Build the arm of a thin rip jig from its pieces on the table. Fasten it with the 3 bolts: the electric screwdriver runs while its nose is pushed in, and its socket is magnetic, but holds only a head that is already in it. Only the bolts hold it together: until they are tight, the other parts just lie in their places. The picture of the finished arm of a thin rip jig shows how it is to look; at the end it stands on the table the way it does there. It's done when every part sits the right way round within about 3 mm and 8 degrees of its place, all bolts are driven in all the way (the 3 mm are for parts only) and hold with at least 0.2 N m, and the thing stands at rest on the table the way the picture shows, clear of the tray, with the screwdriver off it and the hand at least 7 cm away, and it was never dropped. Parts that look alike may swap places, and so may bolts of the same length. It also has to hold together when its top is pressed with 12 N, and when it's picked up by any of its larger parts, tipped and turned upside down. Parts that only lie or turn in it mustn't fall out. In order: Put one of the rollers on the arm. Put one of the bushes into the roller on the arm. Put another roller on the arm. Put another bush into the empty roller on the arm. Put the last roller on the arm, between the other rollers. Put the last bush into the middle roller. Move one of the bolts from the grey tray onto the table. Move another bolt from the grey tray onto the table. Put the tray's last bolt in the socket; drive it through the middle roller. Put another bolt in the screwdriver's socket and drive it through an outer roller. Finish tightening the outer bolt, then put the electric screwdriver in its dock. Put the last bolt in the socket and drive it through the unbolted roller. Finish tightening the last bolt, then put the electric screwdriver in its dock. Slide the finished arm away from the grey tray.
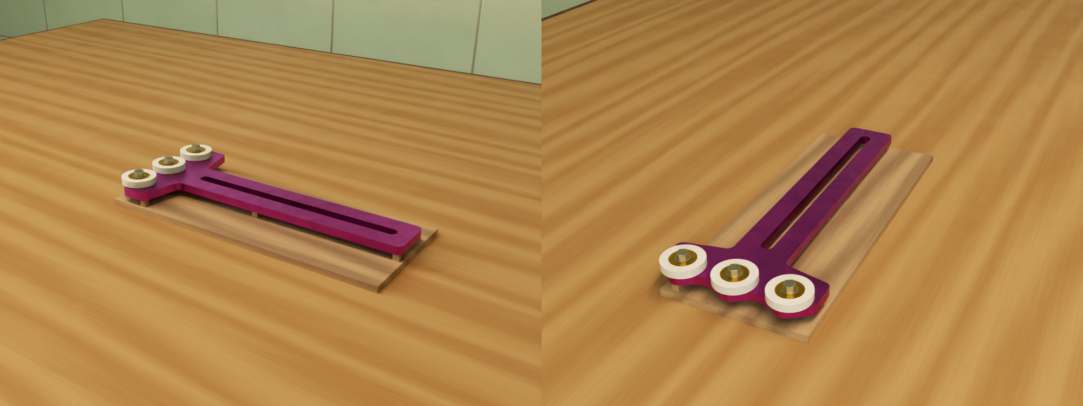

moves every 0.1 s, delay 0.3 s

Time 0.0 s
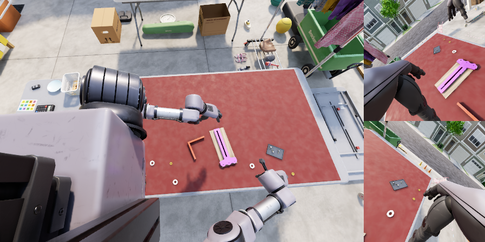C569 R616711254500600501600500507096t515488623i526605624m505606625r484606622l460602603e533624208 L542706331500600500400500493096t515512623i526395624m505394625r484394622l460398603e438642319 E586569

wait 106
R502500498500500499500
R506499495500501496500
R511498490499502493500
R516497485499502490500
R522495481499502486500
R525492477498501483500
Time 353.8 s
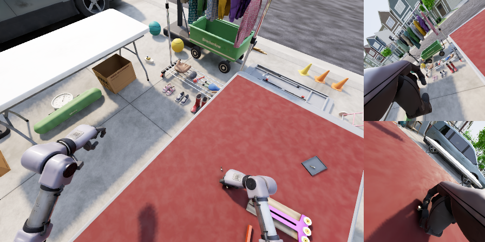C558 R562720284499600500412499547000t516539606i521552605m505544567r489540560l473538555e576656197 L411652318500597526466524409009t516471608i522437610m505457574r489460566l473463559e392639208 E500558

Rt500495501m500501503
Ri500503501
Ri500502500m500500501
hold
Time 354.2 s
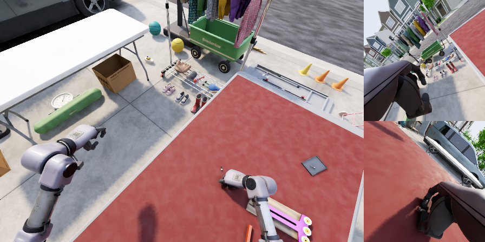C558 R560719287499600500412500548003t515533608i522560609m505543573r489540565l473538559e572655201 L409651324500597526465524410009t516471608i522437610m505457574r489460566l473463559e389638214 E500558

hold
Rt500498501
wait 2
Rt500501500i500499500
Rt501504499i500496499m500500498r500500499l500500499
Rt501507497i500494497m500500497r500500497l500500497
Rt501507497i500494497m500500497
Rt499497501i500502501m500500502r500500501l500500502
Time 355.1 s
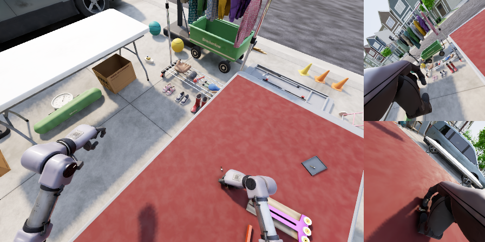C558 R562720284499600500412500547006t515531608i522562609m505543574r489540566l473538559e575656197 L411652318500597526466524409009t516471608i522437610m505457574r489460566l473463559e392639208 E500558

R500500500
Rm500500502
Rt500498501i500502501r500500501
hold
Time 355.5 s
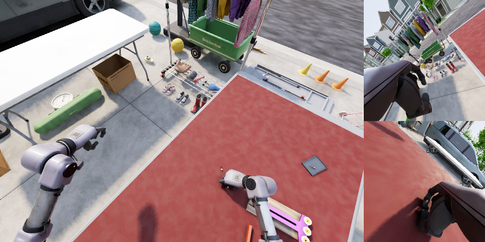C558 R562720284499600500411500547001t516535607i522558608m505543573r489540564l473538558e576656197 L411652318500597526466524409009t516471608i522437610m505457574r489460566l473463559e392639208 E500558

Rt500499501
Ri500501501
hold
Rt500498501
hold
hold
Rt500498501
hold
hold
hold
Ri500501501
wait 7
Rt499498502
hold
hold
Ri500501500
hold
R500501500t499495501i500505500 L500501500
R500499500t499491501i500506500 L501503501500498500500t500496498i500504498m500500499r500500499
R500496500t499491501i500504500 L501507502499496500500t501491497i500509496m500500497r500500497l500499498
R501492500501501500500t500493500 L502510503498495499500t501486494i499513493l500500497
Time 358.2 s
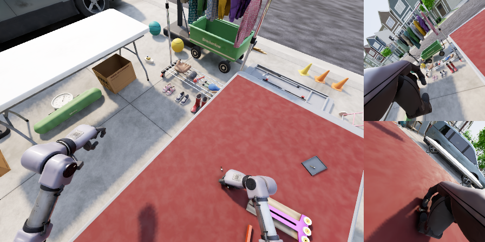C558 R562720284499600500412500547006t516532609i522562610m505543574r489540566l473538560e576656197 L411652318500597526466524409009t516471608i522437610m505457574r489460566l473463559e392639208 E500558

R502487502501502500500t501500499 L503513505498493499500t501488495i499510495m500500497r500500497
R503483504501503500500t501503499 L503517507498490499500t499506503i500494504m500500503r500500502l500500502
R506478507501504500500 L505521508497488499500m500500503r500500503l500500503
R508472510502505501500 L505526509496487498500
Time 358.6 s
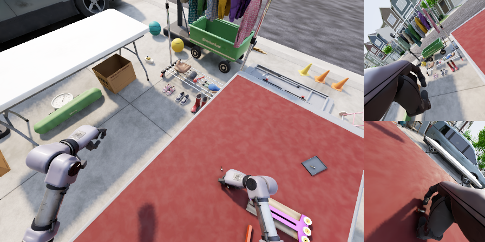C558 R560717288500600500412499548017t515523609i523567610m505543574r489540566l473538560e573654200 L410654324500597524470523408000t516463605i522445606m505456572r489460564l473462557e394641215 E500558

R511469513503507502500 L506528510496485498500
R514466517503510502500 L506530511496484499500
R517463520504512502500t500502500i500496500 L507530511496484499500
R518461522505513502500t500504500i500495500 L506529511496484499500
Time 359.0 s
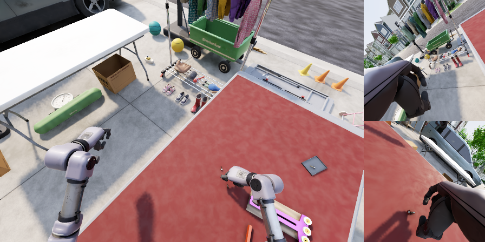C558 R564708287499600502415498552015t516526609i523567610m505543574r489540566l473538560e580654196 L413664322498598520488519403004t515467608i522440609m505457574r489460566l473462559e413650214 E500558

R518462521505513502500i500495500 L506529510496485499500
R519462522505513502500t500503500 L506530510496484499500
R519462522505514501500t500502500 L505529510496484499500
R519462523505514501500t500498500 L505528511496485499500
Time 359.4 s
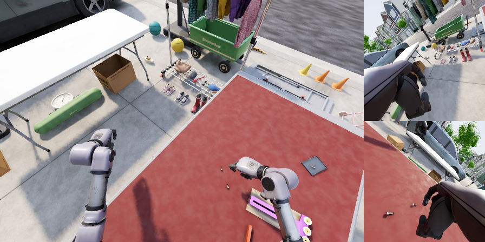C558 R569691299497600508426492567011t516527609i522564610m505543574r489540566l473538560e588649200 L414676332498599513511513401005t515469608i522439609m505456574r489460566l473463559e427653225 E500558

R518463522505514502500t500501499i500497498m500500499r500500499l500500499 L504526510497486499500
R517464521505513502500t500505497i499493496m500500497r500500497l500500497 L504523508497487499500
R516465520504512502500t500502500i500501500m500500501r500500501l500499500 L503521506497489499500
R514470518504510501500m500500501r500500501l500500501 L502516506498492499500
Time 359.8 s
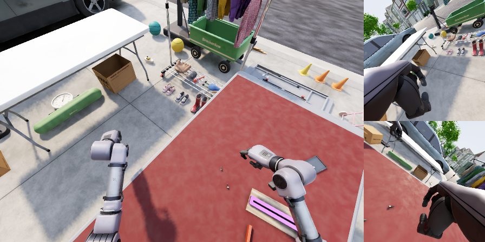C558 R578674309498599516442486580007t516530609i522561610m505543574r489540566l473538560e599644204 L416689336498600505534506406005t515469608i522439609m505456574r489460566l473463559e437653231 E500558

R512475515504509501500r500500502 L501511504499494499500
R509481511503507501500 L501507502499496500500
R507486508502505500500 L501504501
R505491505501504500500 L501501501500499500500
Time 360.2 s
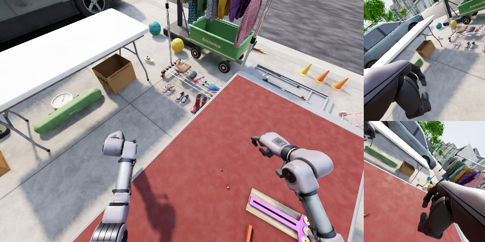C558 R585658318499597523458479588005t516532608i522560609m505543574r489540566l473537559e605639209 L418698339500600501549501413005t515469608i522439609m505456574r489460566l473463559e441651237 E500558

R502495503 L500500500
hold
hold
R500500500
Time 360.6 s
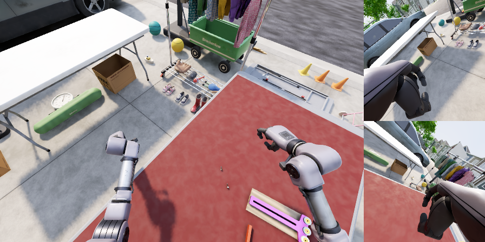C558 R588652322500597526466476591006t516531608i522561609m505543574r489540566l473538560e607638212 L418700340500600500552500415005t515469608i522439609m505456574r489460566l473463559e442650238 E500558

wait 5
B501495495
B502488488
B502480480
B503471473
